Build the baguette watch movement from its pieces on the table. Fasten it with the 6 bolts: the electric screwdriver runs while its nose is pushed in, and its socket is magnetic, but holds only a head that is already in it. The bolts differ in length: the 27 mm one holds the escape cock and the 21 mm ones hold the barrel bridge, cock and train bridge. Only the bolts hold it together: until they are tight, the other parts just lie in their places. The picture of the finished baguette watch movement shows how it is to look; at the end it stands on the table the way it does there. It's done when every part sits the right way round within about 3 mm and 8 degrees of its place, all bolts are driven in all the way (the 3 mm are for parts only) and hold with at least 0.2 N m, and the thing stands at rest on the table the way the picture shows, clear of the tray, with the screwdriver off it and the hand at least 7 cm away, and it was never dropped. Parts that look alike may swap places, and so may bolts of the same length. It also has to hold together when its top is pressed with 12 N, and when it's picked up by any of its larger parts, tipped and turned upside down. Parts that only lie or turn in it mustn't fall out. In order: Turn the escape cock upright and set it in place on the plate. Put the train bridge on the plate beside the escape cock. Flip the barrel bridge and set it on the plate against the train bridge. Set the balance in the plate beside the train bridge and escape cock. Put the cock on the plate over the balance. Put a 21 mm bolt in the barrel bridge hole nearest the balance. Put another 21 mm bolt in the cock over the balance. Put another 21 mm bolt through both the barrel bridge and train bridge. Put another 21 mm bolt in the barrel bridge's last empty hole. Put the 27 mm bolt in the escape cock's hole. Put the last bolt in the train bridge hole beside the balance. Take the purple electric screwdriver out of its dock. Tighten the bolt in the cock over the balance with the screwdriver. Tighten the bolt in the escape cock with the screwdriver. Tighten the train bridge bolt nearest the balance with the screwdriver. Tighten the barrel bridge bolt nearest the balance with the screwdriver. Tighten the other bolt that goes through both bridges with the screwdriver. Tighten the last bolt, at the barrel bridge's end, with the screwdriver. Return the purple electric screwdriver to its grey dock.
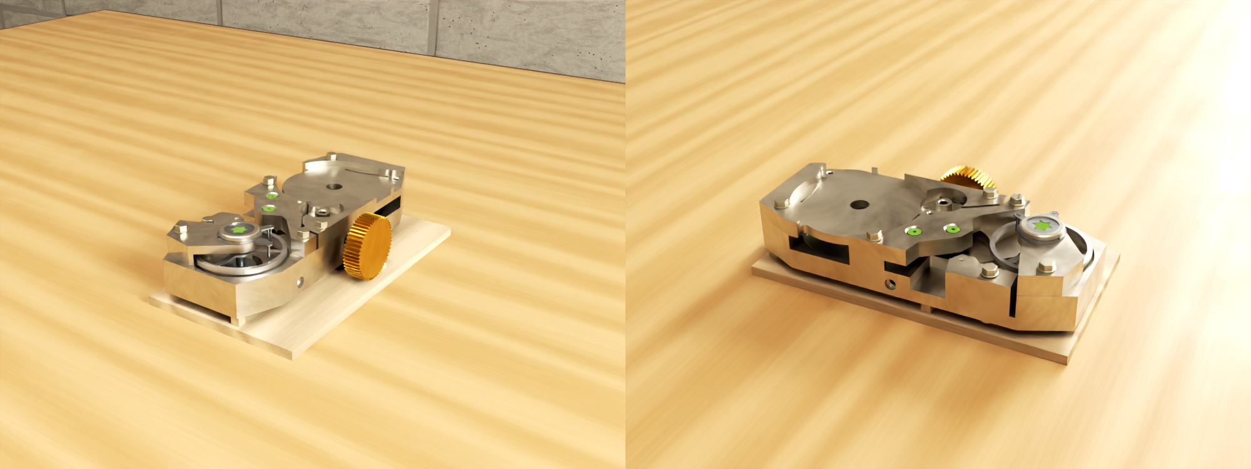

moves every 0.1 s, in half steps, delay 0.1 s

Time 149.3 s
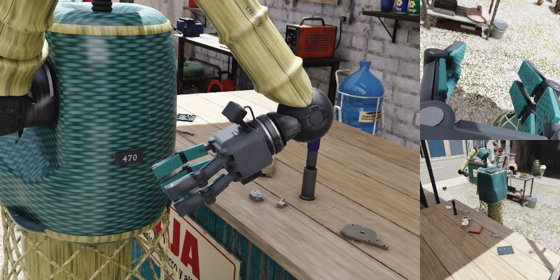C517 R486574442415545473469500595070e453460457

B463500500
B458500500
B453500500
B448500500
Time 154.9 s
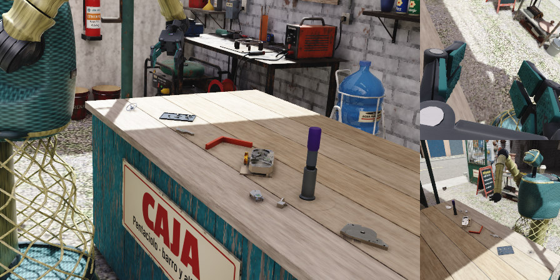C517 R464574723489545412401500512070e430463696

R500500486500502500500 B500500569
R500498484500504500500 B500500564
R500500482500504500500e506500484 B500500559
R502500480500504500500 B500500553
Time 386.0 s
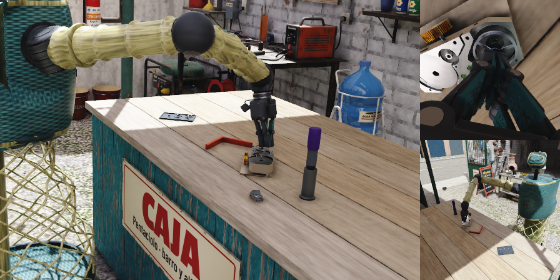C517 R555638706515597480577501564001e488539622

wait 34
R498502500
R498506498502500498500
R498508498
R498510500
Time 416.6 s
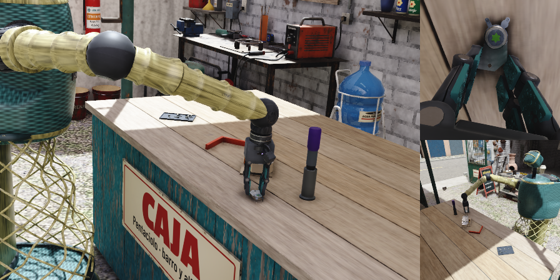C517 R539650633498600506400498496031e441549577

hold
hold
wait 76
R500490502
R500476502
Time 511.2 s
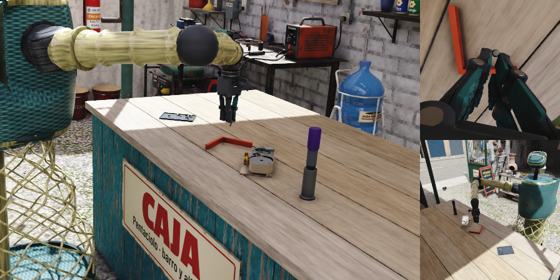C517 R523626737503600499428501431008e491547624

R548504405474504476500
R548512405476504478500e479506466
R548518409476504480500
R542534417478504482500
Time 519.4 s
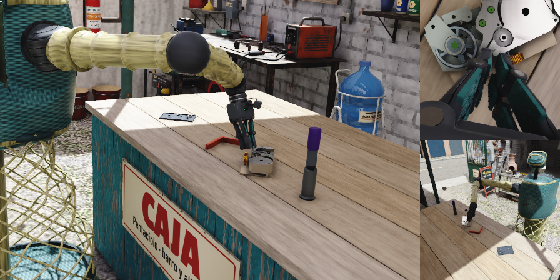C517 R539640705526592470424500435008e485551614

R500500500
R500502500
hold
R500502500
R500504500
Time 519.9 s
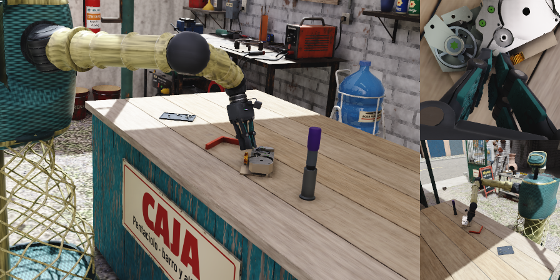C517 R539641705526592471424500435008e485551614

R500506500
R500506502
hold
hold
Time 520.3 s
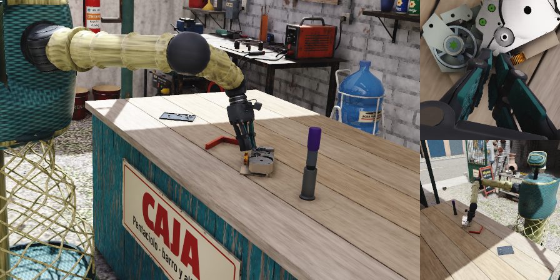C517 R539642705526592470424500435008e486551614

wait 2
R498500500
hold
R498498500500500500514
R500498500500500500507
hold
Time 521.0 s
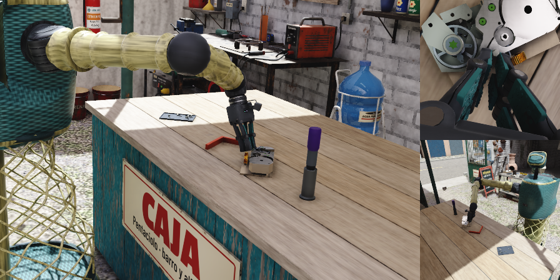C517 R539642705526592470424500435013e486551614

hold
R498500502
hold
hold
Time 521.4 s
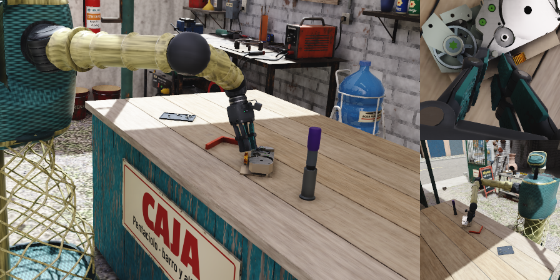C517 R539642705526592471424500435015e486551614

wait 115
R500496500
R500484500e498502496
R498468502
R492452514500510502500
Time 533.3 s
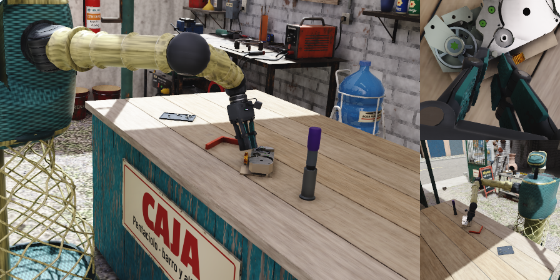C517 R539640705526592470424500435015e485552614

R487440530500520502505
R479448542502530502500
R475462548502536502500e523486542
R475478548502538502497
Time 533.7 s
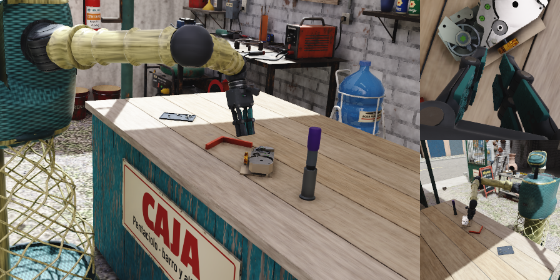C517 R536629712520593468415500448020e487547618

R475484550504540502500
R475488552504540502500
R473492553504538502500e523498546
R473496553504538502500
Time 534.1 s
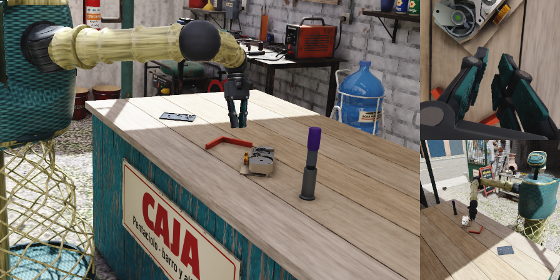C517 R530626722509594466403500475017e492545628

R475498550504538502500
R475498550504538500500e517500538
R475498550504538500500
R473498551506538500500
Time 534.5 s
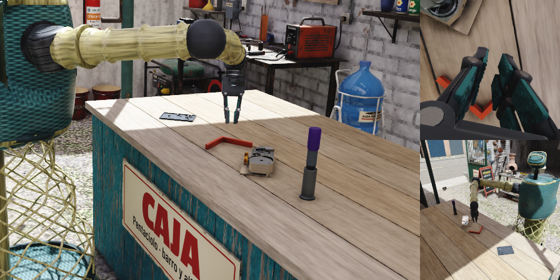C517 R525626733499595468400500503017e497545637

R473500551506538500500e513504530
R473500553506538500500
R475500552506538498500
R475500552506538498500e509502528
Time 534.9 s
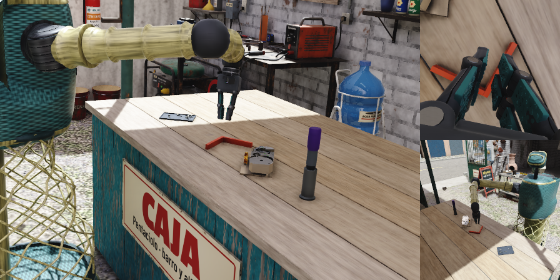C517 R519626744491596473405500531017e499545644

R473498553506538498500
R473500555508538496500
R473498557510538496500e508502522
R471500557510536494500
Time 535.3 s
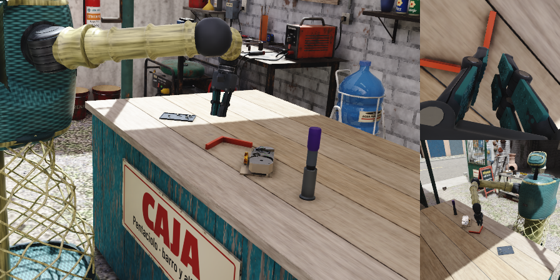C517 R514626756487597481418500557017e501544650

R473500557510536492500e506502522
R471502559510536492500
R471500559510536490500
R471498561510536488500e507496530
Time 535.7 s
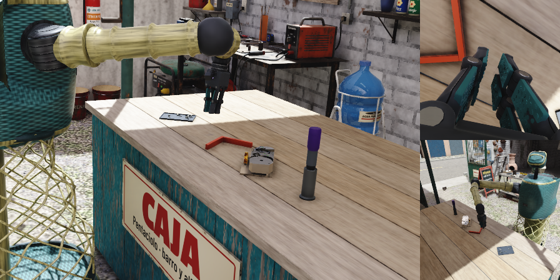C517 R508626768489599491436500577017e503544655

R471498563510536486500
R471500563510534484500
R471500563510532482500e505490544
R471498563510532482500
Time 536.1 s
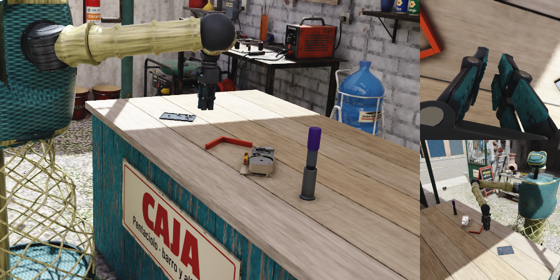C517 R501626781499600499458500591017e504542663

R471498563508532480500
R471498563508530478500e505480570
R469500563506530476500
R471498563504530476500e500480586
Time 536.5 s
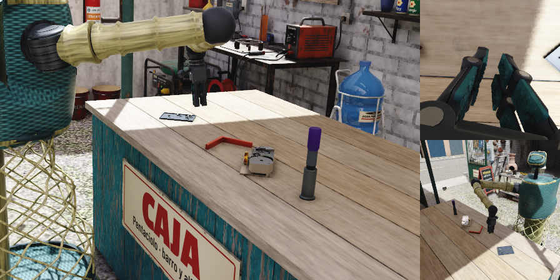C517 R495626795514599503480500598017e505539676

R471500563504528474500
R471498565503526472500e490478602
R471496563499526470500
R469498561497526470500e478482618
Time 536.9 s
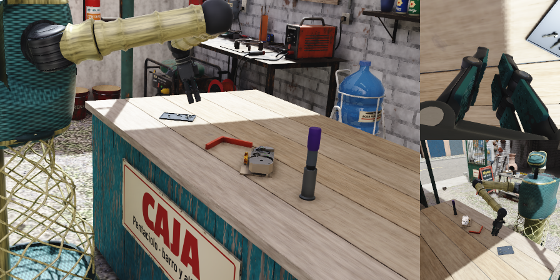C517 R489626808534594500501500600017e504534696

R471500561497526470500
R473502561495524470500
R471502563495524470500e458494629
R469506563493526472500
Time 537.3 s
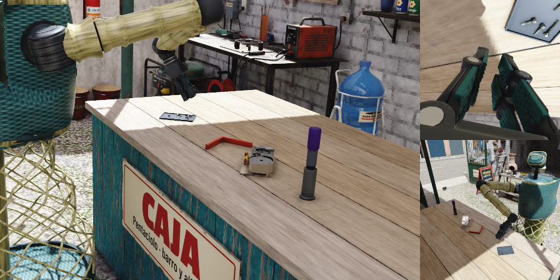C517 R483626821553584489520500598017e498530723

R471512561491526472500e448514629
R471522561489524472500
R471532559489524472500
R473550553490522476500e424522619
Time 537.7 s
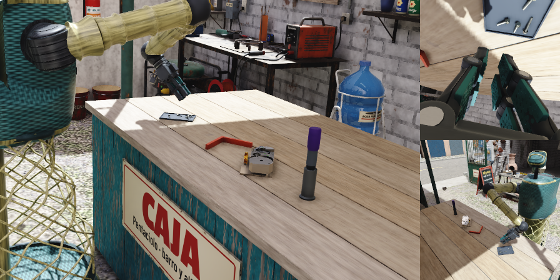C517 R477629834565571473538500592017e487532750

R479564540492516482500
R486560524496508490500
R496546508498502496500
R502524498
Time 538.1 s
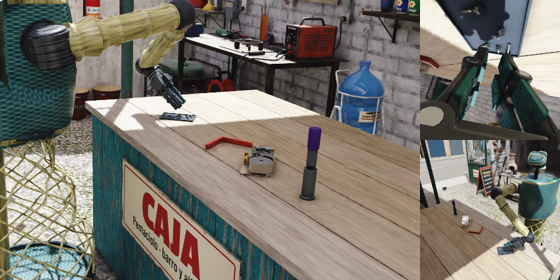C517 R473641842569562462548500588017e474539770

hold
R498500500
hold
hold
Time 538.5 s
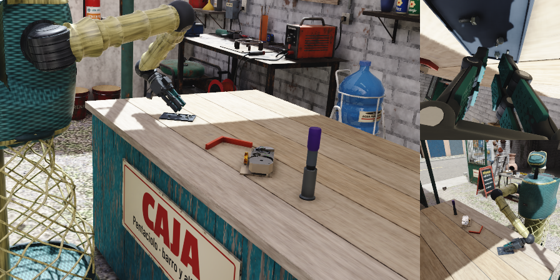C517 R473644842569561462548500588017e473541772

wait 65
R500502500
R502510502500502500500
R502518502
R500520502
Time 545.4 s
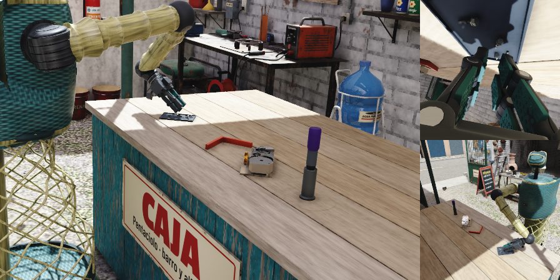C517 R473644842569562462548500588017e473542772

R500516500
hold
hold
hold
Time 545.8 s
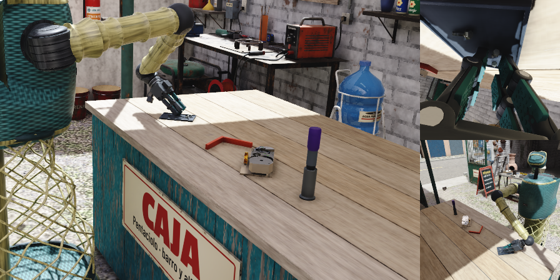C517 R474648842569562462549500587017e473544773

hold
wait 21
R500500500500500500483
hold
hold
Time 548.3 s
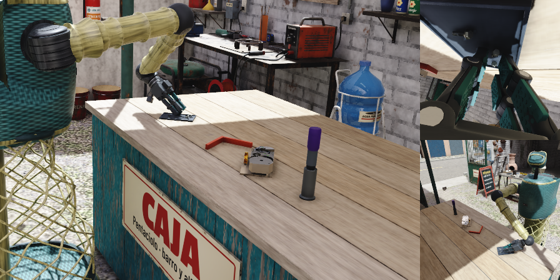C517 R474648842569562462548500587010e473544773

hold
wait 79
R500496500
R500486500
R500470500e506484490
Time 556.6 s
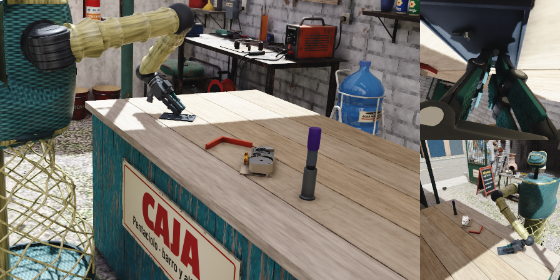C517 R474648842569562462548500587008e473544773

R502450496502500502500
R510436486502498504500
R523428468504496510500e535442437
R537432447508494516500
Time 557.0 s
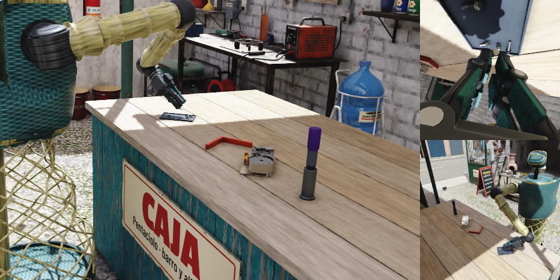C517 R475638841568563463548500588008e475536769

R553450431510492520500e566452381
R557468421510490522500
R559484419508488524500e565480363
R561492419508488524500
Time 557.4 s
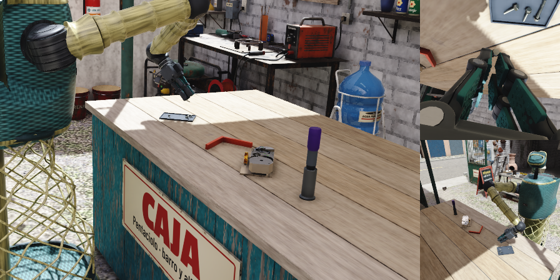C517 R484627827561574472542500591008e487526745

R562498415508488526500e553502353
R560500415508488526500
R560502415508488526500e537514351
R560500417508486526500
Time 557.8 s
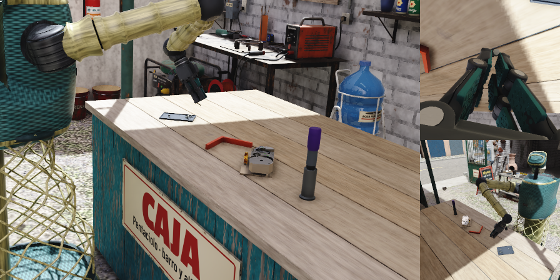C517 R497626809549586483533500594008e499525715

R561502419508486526500e521522358
R559500419506488526500
R559502419504488526500e506528374
R561500419504488526500
